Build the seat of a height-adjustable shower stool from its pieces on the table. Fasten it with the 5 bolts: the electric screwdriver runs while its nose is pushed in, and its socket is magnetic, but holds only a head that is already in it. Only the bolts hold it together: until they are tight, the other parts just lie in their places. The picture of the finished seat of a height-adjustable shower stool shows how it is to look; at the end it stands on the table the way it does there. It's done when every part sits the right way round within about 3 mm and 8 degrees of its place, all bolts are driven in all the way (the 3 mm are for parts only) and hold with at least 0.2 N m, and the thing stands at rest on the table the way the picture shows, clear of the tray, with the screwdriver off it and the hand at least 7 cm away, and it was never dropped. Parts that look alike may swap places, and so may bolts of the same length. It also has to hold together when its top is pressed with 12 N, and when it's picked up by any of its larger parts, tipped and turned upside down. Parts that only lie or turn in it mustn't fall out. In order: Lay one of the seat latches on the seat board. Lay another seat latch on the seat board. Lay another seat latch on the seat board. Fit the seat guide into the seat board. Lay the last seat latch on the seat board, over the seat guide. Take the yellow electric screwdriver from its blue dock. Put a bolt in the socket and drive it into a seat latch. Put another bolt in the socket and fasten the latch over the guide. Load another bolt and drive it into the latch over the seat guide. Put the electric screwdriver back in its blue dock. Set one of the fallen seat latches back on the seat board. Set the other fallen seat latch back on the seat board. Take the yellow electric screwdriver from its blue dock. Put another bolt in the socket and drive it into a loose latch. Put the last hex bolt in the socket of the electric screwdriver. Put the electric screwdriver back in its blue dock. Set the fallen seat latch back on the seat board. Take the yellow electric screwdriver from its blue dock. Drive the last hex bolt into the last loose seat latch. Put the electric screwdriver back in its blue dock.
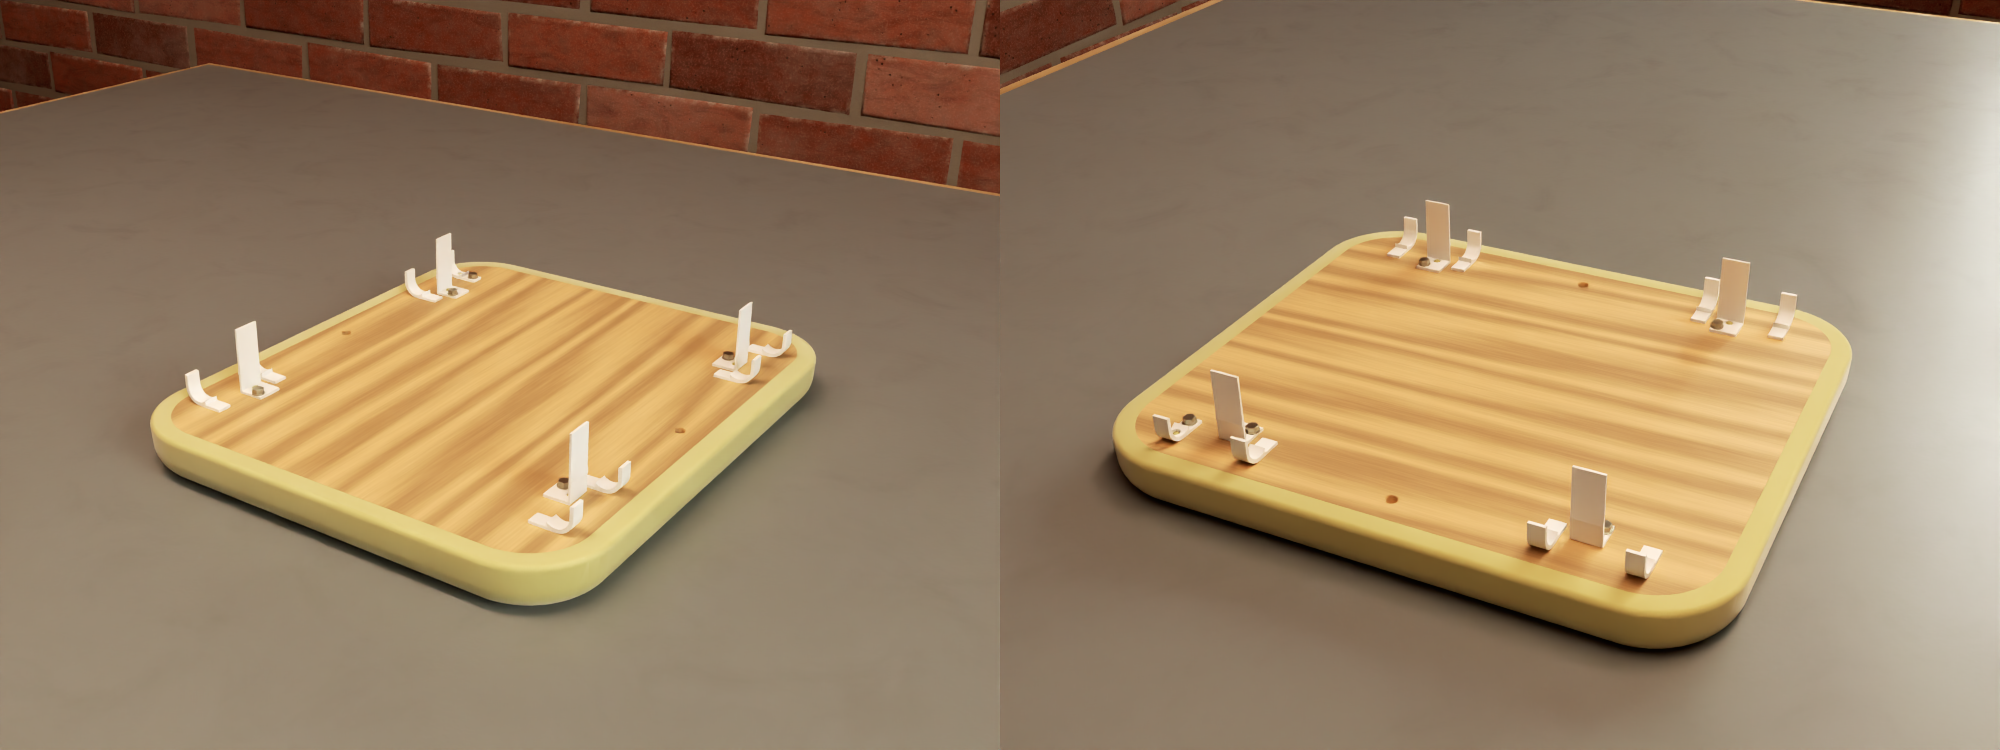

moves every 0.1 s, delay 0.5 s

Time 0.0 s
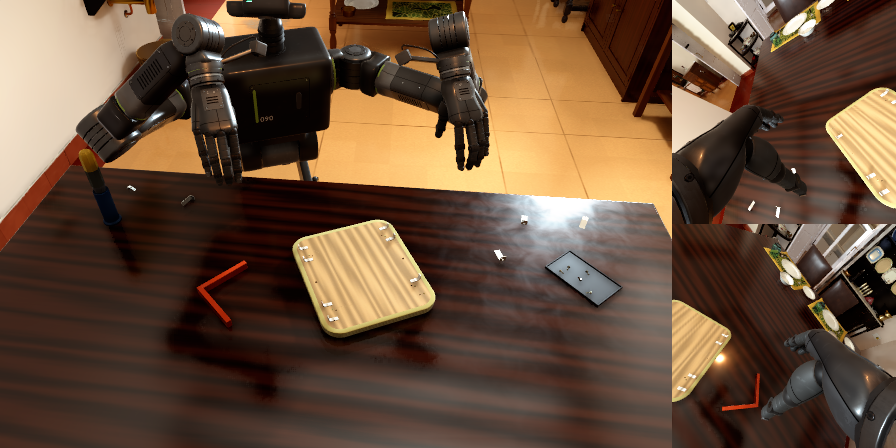C542 R450643451495600498527499404096t515488623i521606624m504606625r487607622l472604602e382644478 L558650472501600499471501596096t515512623i521394624m504394625r487393622l472396602e577663537

R499499501 L499499501
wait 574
R499495502e498495502 L499495502
R499488503e496485506 L499488503
R499480503499500499500e494476509 L499480503499500500500
R499475503e494471511 L499474503
R498473502e495468511 L499473502e491477500
R499468501e496462512 L499467500e489472501
R499467500e496460512 L499467500e489469503
R500466500e497461511 L500466500e490467505
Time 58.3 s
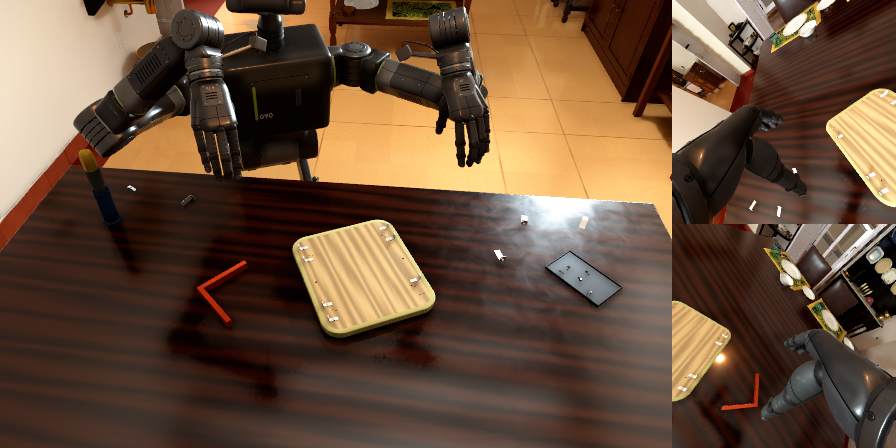C542 R450639451496600498527499404096t515488623i521606624m504606625r487607622l472604602e382641479 L558647472501600499471501596096t515512623i521394624m504394625r487393622l472396602e577660537

R500466500e498461509 L500466500e490467505
R500468500e498463507 L500468500e490469504
R500473500e498468504 L500473500e490474504
R500477500500500500500e498473502 L499478500e491478503
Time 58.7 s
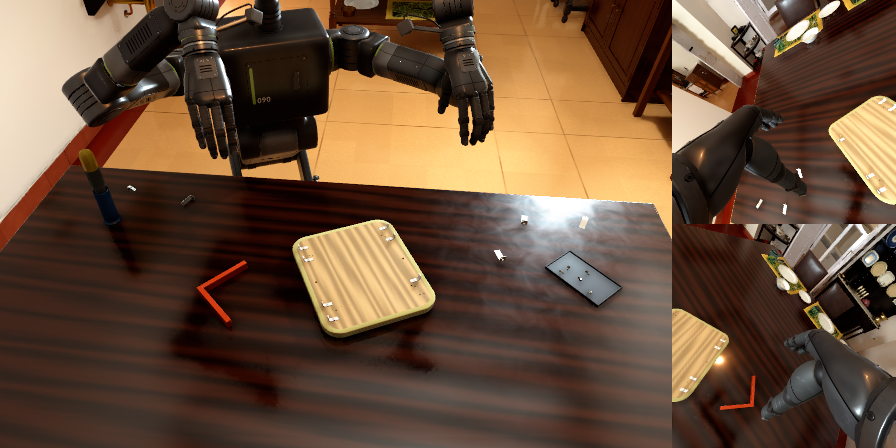C542 R450627452496600497527499404096t515488623i521606624m504606625r487607622l472604602e379627484 L558634473500600499471501596096t515512623i521394624m504394625r487393622l472396602e574649538

R499484500e498479500 L499484500e491484502
R499489500e498485499 L500489500e492491500
R500496500
R500499500500500500500
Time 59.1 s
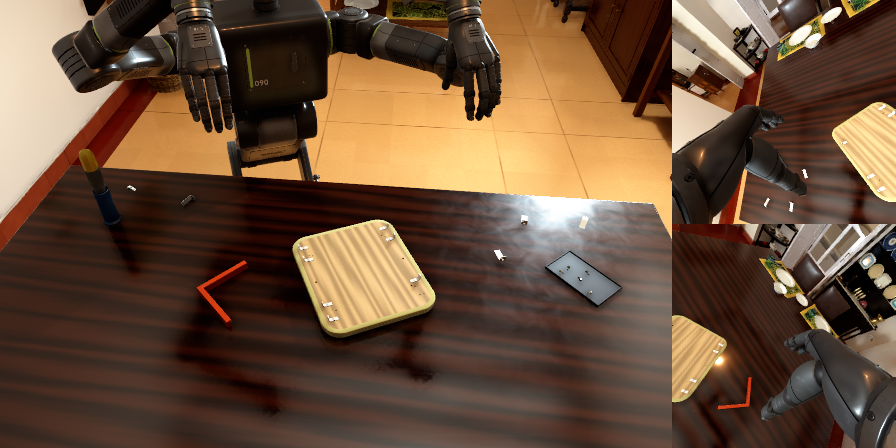C542 R450613452496600497527499404096t515488623i521606624m504606625r487607622l472604602e378611489 L558621472500600499471501596096t515512623i521394624m504394625r487393622l472396602e572636539

L499500501501500500500
L499497501
hold
hold
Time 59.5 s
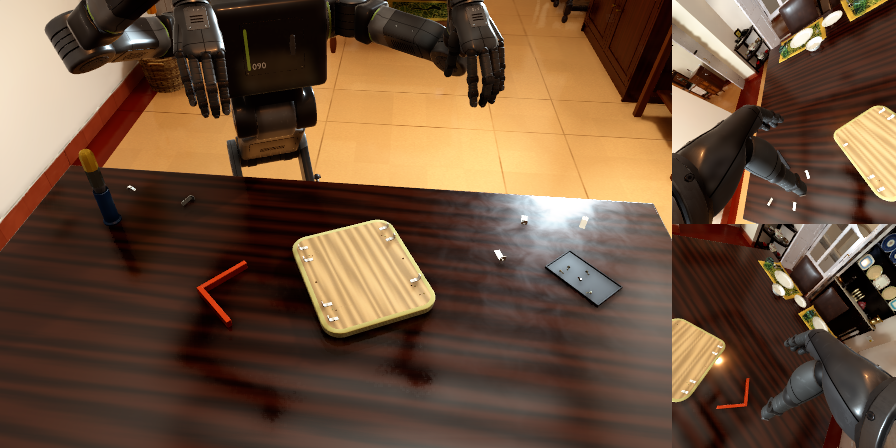C542 R450607451496600498527499404096t515488623i521606624m504606625r487607622l472604602e378602490 L558615472500600499471501596096t515512623i521394624m504394625r487393622l472396602e569629539

hold
B500503497
B501512489
B502524478
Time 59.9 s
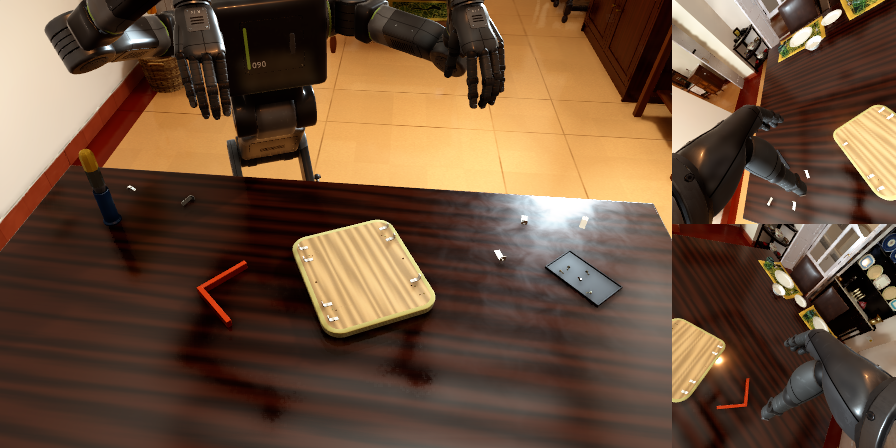C542 R450608451495600498527499404096t515488623i521606624m504606625r487607622l472604602e378602490 L558615472500600500471500596096t515512623i521394624m504394625r487393622l472396602e569629539

B502536467
B503545459
B504552453
B505556449
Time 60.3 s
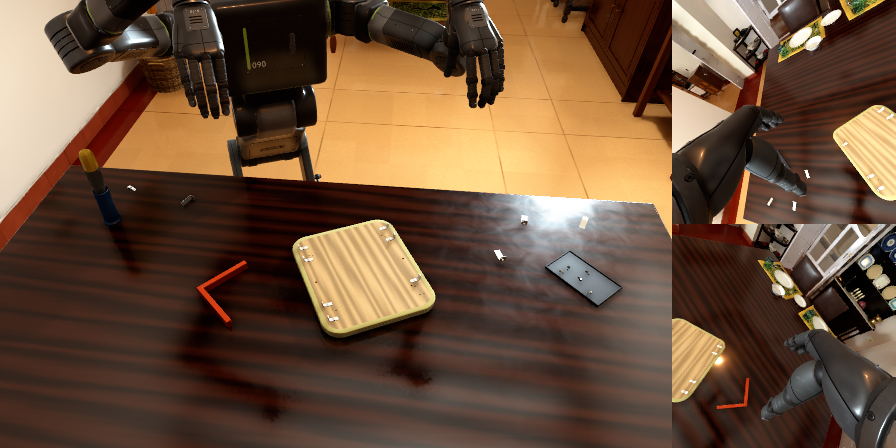C542 R449608451496600498527499404096t515488623i521606624m504606625r487607622l472604602e378601490 L558615471501600500472500596096t515512623i521394624m504394625r487393622l472396602e569629539

B506559445
B506557446
B505554450
B504550454
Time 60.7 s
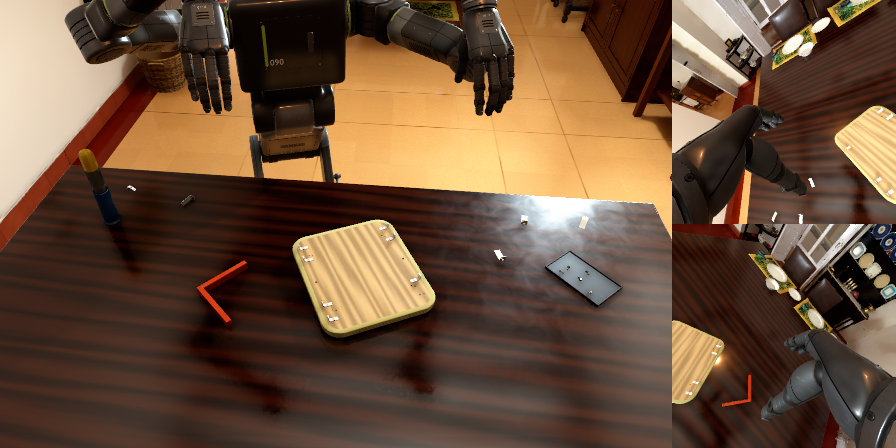C542 R453608456495600498516499401096t515488623i521606624m504606625r487607622l472604602e384601500 L562615465500600500482500598096t515512623i521394624m504394625r487393622l472396602e579629532

B503541462
B503531471
B502519482
B500508492
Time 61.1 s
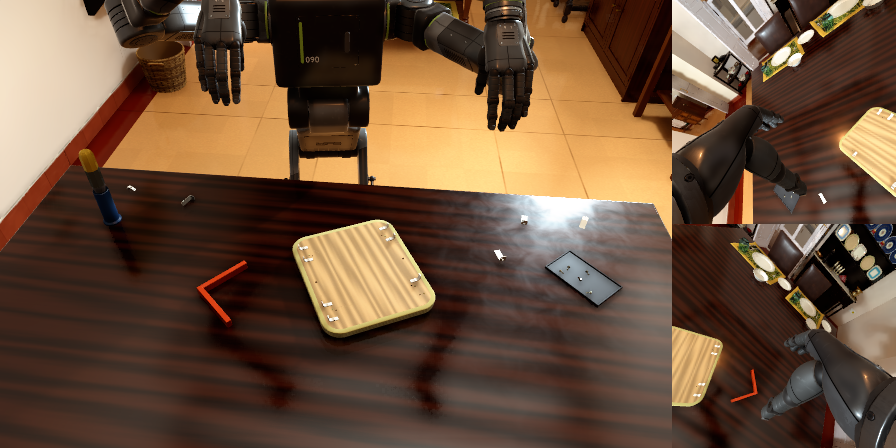C542 R457608461495600499500499400096t515488623i521606624m504606625r487607622l472604602e396601516 L567615453500600500498500600096t515512623i521394624m504394625r487393622l472396602e593629516

hold
hold
hold
hold
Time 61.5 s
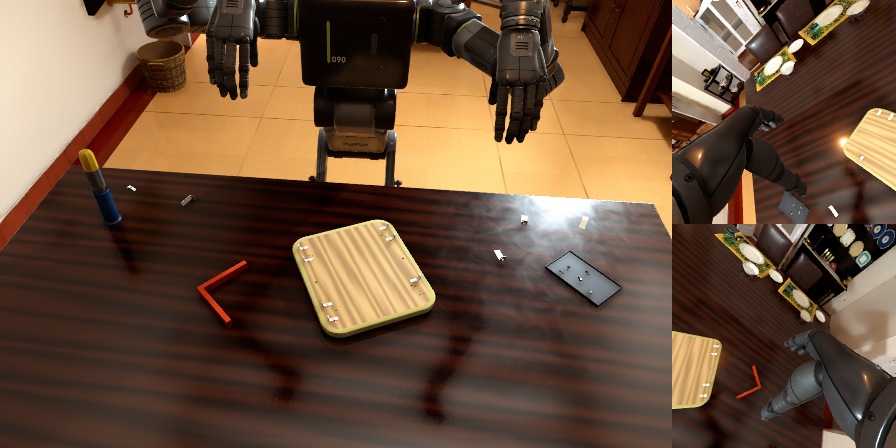C542 R461607465495600500490499401096t515488623i521606624m504606625r487607622l472604602e406602527 L569615444500600500508500600096t515512623i521394624m504394625r487393622l472396602e602629504

hold
hold
hold
hold
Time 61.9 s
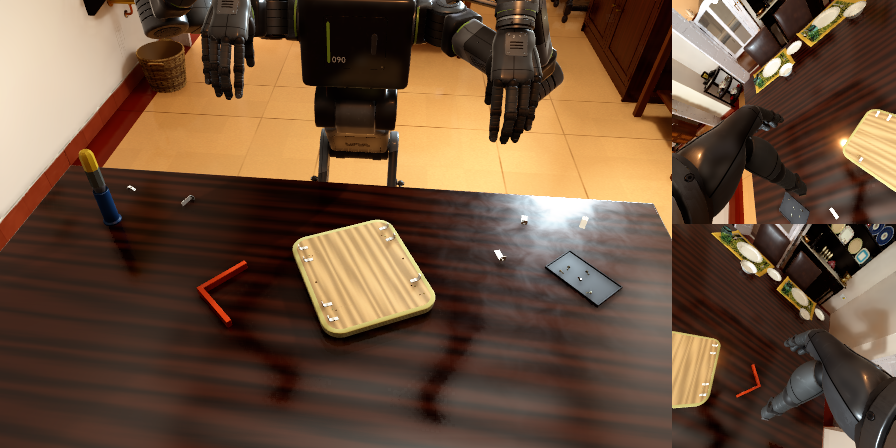C542 R459608466495600500489499401096t515488623i521606624m504606625r487607622l472604602e407602529 L567615444501600499509501600096t515512623i521394624m504394625r487393622l472396602e602628502

hold
hold
hold
Lm500502500
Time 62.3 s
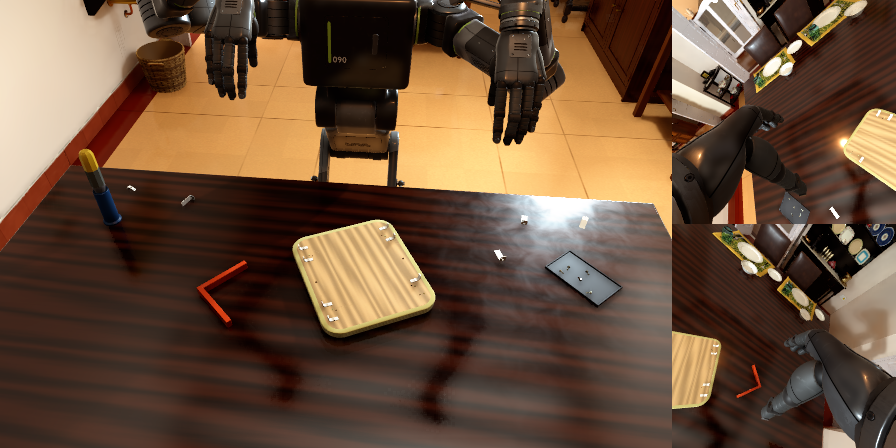C542 R460608465495600500489499401096t515488623i521606624m504606625r487607622l472604602e408601528 L568615444500600500509500600096t515512623i521394624m504394625r487393622l472396602e603629502

Li498500500m500519499r500511501l500502501
Li496500500m500544485r500542494l502524507
Li495500500m501554462r502563467l506554496
Lm502539457r503549448l507560468
Li498500500m502516471l505536455
Lm501503489l501509466
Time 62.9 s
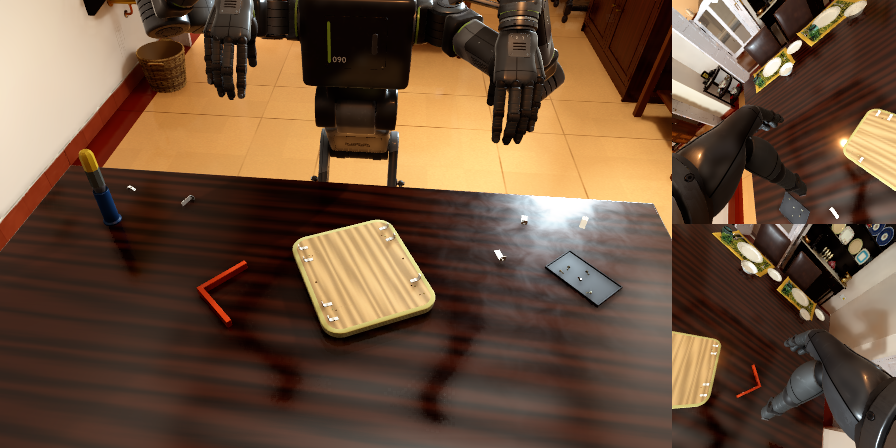C542 R460608465495600500489499401096t515488623i521606624m504606625r487607622l472604602e408601529 L568615444500600500509500600096t515512623i521394624m504396625r487394622l472396602e603629502

Lm500501494l500499485
Lm500500495r500499495
Ll500500497
Rm500498500
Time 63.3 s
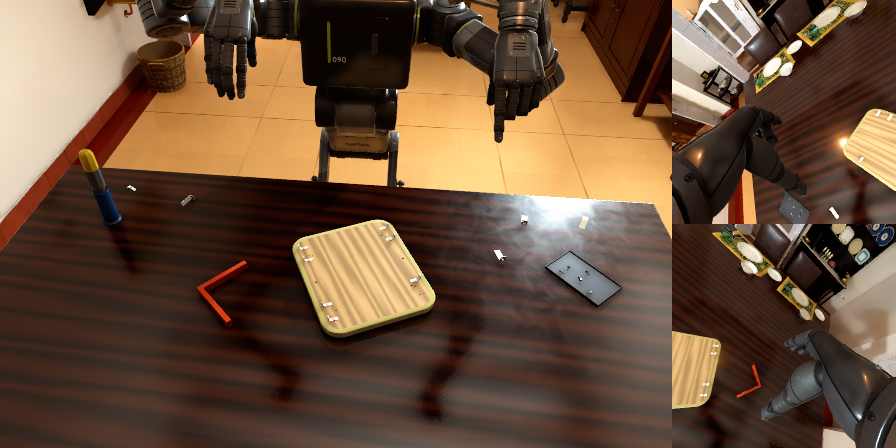C542 R460608465495600500489499401096t515488623i521606624m504606625r487607622l472604602e408601529 L568615444500600500509500600071t515512623i516396624m505455584r490460579l478460585e603629502

Ri498500500m500481499r500489501l500498501
Ri496500500m500456485r500458494l502476507
Ri495500500m502446462r502437467l506446496
Rm502461457r503451448l507440468
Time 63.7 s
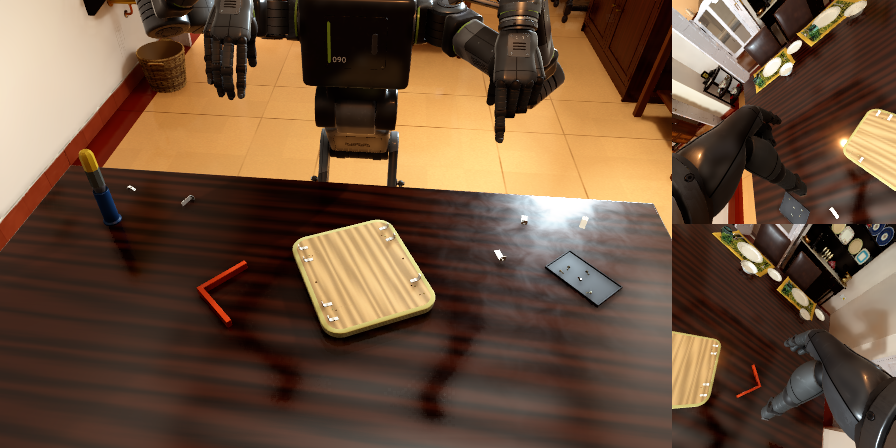C542 R460608465495600500489499401096t515488623i521606624m504606625r487607622l472604602e408601529 L568615444500600500509500600071t515512623i515394624m506457576r490461569l479461561e603629502

Ri498500500m502484471l505464455
Rl501491466
Rm500499494l500501485
Rm500500495r500501495
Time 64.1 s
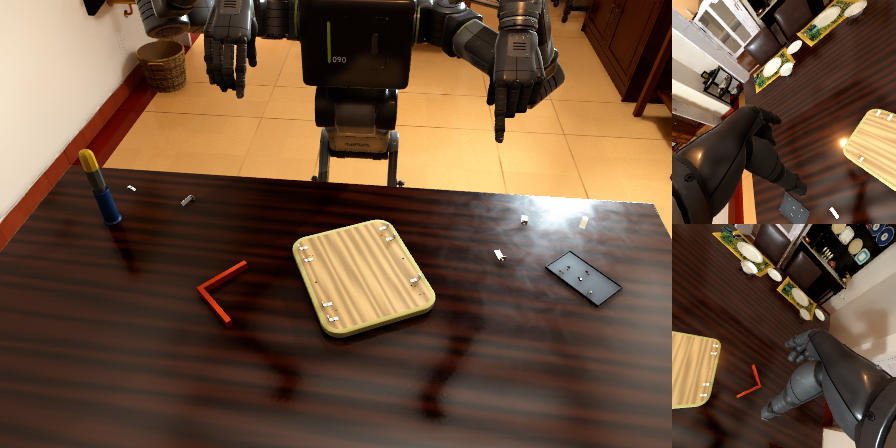C542 R460608465495600500489499401085t515488623i518605624m504570616r487574619l473587608e408601529 L568615444500600500509500600072t515512623i515394624m506456574r490460566l478461559e603629502

Rl500500497
hold
R501500501
R502502501500500498500
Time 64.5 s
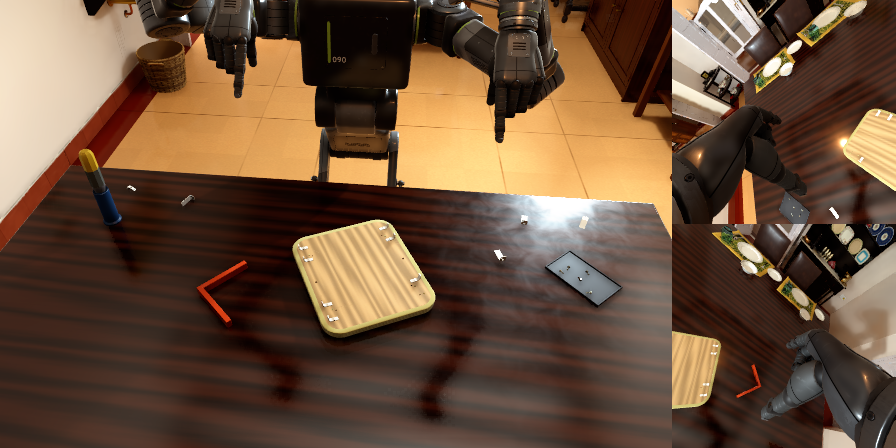C542 R460608465495600500489499401072t515488623i515605624m506543579r490539571l479538563e408601529 L568615444500600500509500600072t515512623i515394624m506456574r490460566l478461559e603629502

R505506500501499496500
R508509500502498493500
R513514500503498490500e497509499
R517517500503499487500
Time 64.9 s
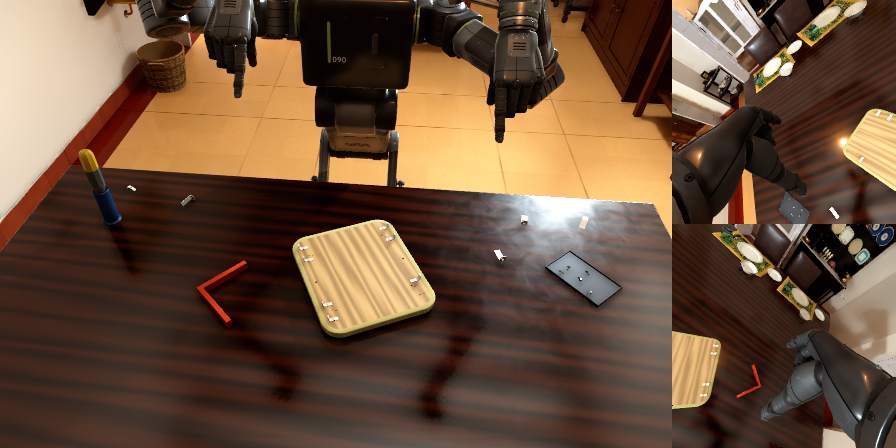C542 R460608465495600500489499401072t515488623i515606624m506543574r490540566l478539559e408601529 L568615444500600500509500600072t515512623i515394624m506456574r490460566l478461559e603629502

R520519501504499485500e495515499
R523522502506498481500
R525523504507499478500e492520500
R528523506509500475500
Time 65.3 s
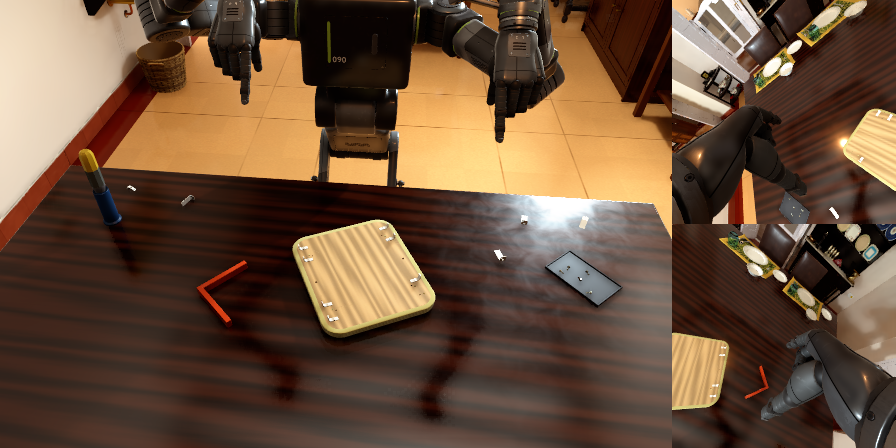C542 R463611465503600502491502400072t515488623i515606624m506543574r490540566l478539559e407604528 L568615444500600500509500600072t515512623i515394624m506456574r490460566l478461559e603629502

R530521509512502472500e491523503
R531523511515503470500
R530516512517505468500e491528505
R528512513520507465500e490529508
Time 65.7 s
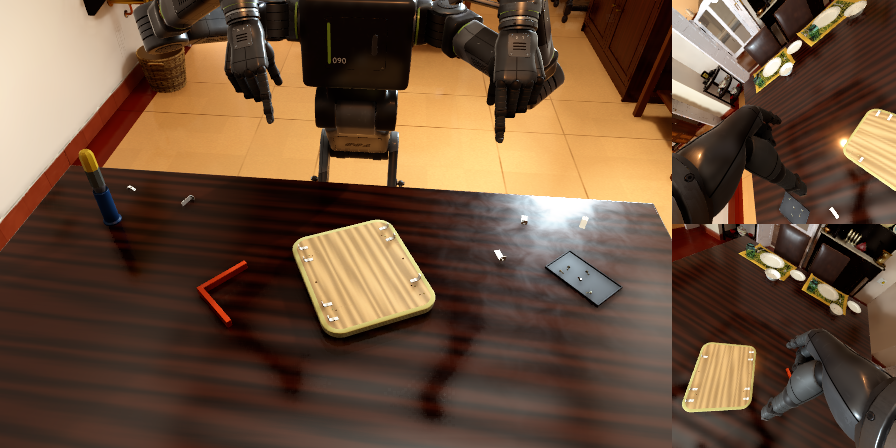C542 R473620465526596509495511401072t515488623i515606624m506543574r490540566l478539559e405610528 L568615444500600500509500600072t515512623i515394624m506456574r490460566l478461559e603629502

R525508513524509463500e489531510
R520504511528511461500e489533512
R514501508532512460500
R506493503535514458500e490532517
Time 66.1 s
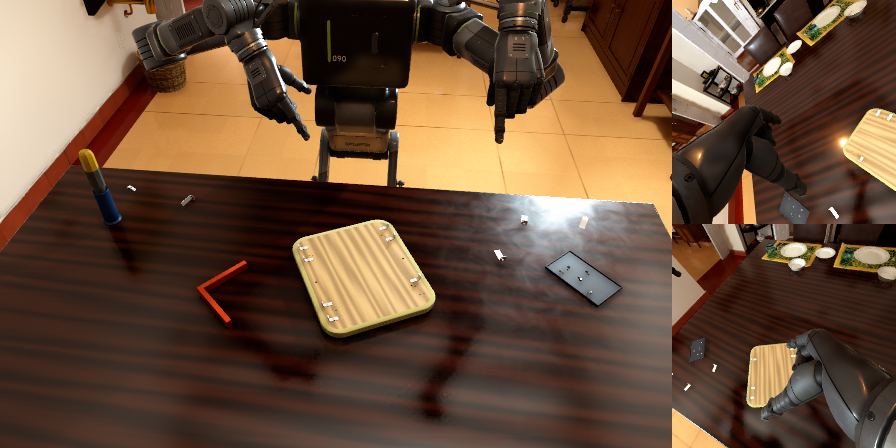C542 R488628469562575524500530405072t515488623i515606624m506543574r490540566l478539559e401620528 L568615444500600500509500600072t515512623i515394624m506456574r490460566l478461559e603629503

R498482497539515455500
R489466490541514453500
R480449486539511453500e497518510
R473437485535507454500
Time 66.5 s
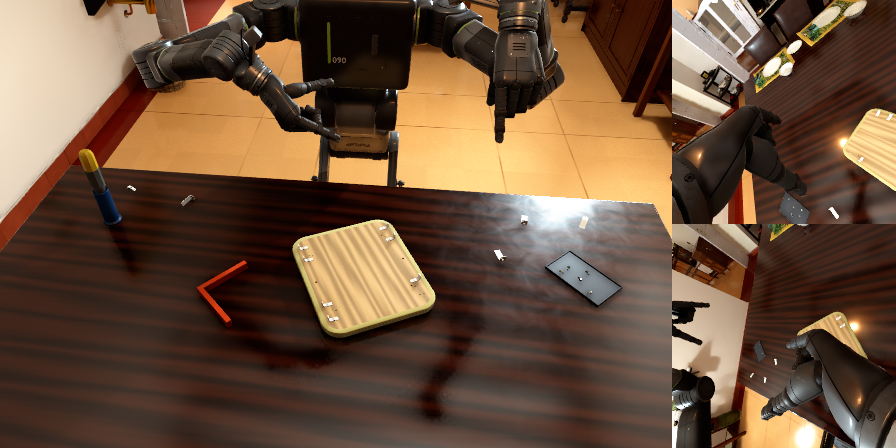C542 R498629474593521530512560421072t515488623i515606624m506543574r490540566l478539559e397633532 L568615444500600500509500600072t515512623i515394624m506456574r490460566l478461559e603629502

R465431485534503453500
R459433487533499453500
R454440488532495453500
R451450489532492453500
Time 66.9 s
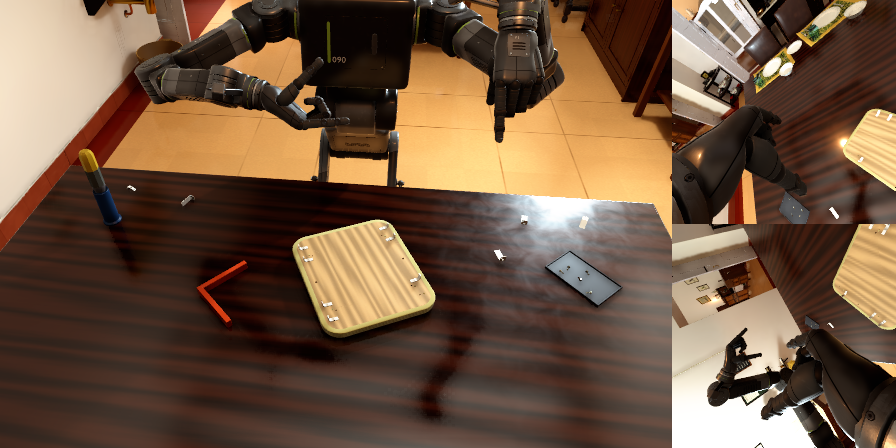C542 R496616470586449501546577456072t515488623i515606624m506543574r490540566l478539559e394646539 L568615444500600500509500600072t515512623i515394624m506456574r490460566l478461559e603629502

R450460490532489454500
R453469492532486455500
R455477494532483455500
R461486497530481457500e505511499
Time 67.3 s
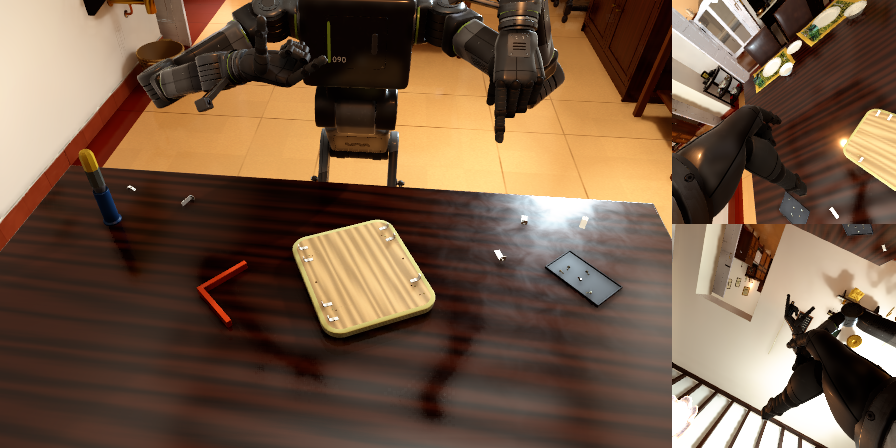C542 R478588461536415462589544486072t515488623i515606624m506543574r490540566l478539559e394650540 L568615444500600500509500600072t515512623i515394624m506456574r490460566l478461559e603629502

R467492500529480459500
R474498502529478461500e507512499
R479503504528478464500e506512500
R485513505529479468500e504512501
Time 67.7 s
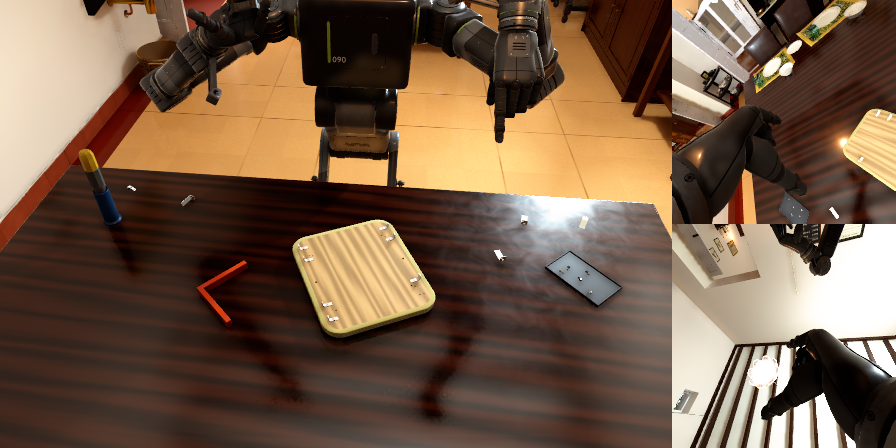C542 R456574455493435425597479510072t515488623i515606624m506543574r490540566l478539559e395652541 L568615444500600500509500600072t515512623i515394624m506456574r490460566l478461559e603629502

R490526504530481475500e502512504
R496540502533483482500e501512507
R501552503533486491500e500511509
R505562505533489499500e498511511
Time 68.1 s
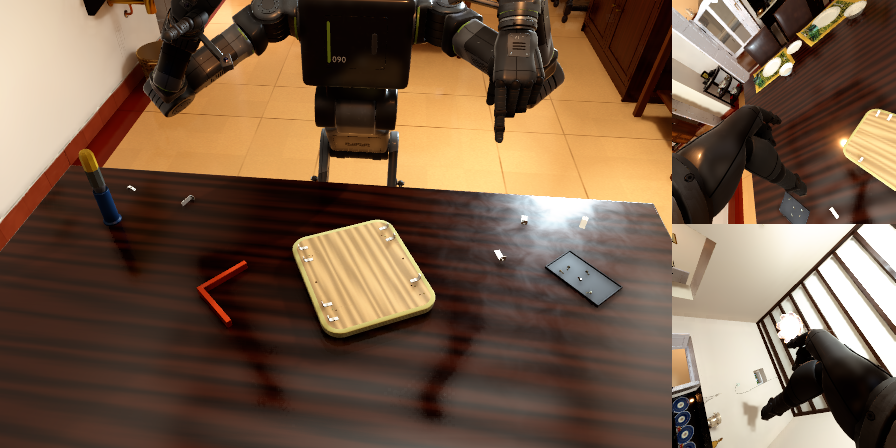C542 R443574454494479402563423513072t515488623i515606624m506543574r490540566l478539559e396656541 L568615444500600500509500600072t515512623i515394624m506456574r490460566l478461559e603629502

R507568507532491503500e497510512
R506572508532494505500e497509513
R503578509533497507500e497509513
R499580510532501508500e497509513
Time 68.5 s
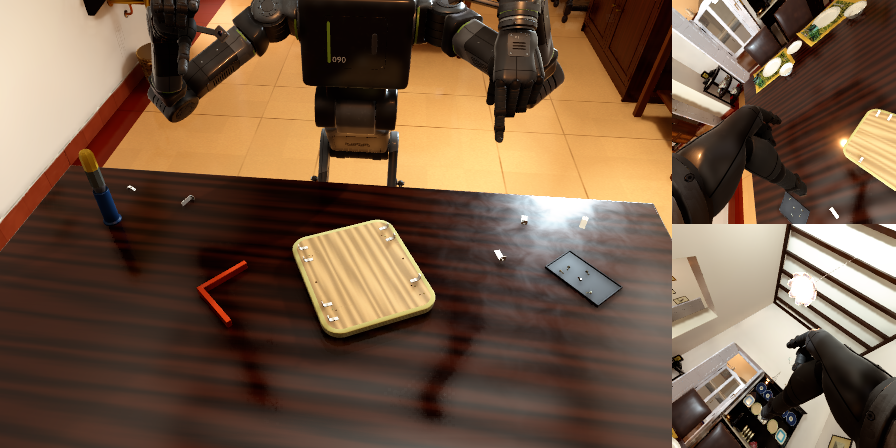C542 R441589455520523405534407485072t515488623i515606624m506543574r490540566l478539559e397661543 L568615444500600500509500600072t515512623i515394624m506456574r490460566l478461559e603629502

R496580511531505508500e498509513
R493576513530509509500e499508513
R490572516528511509500
R488561518524511509500e498507511
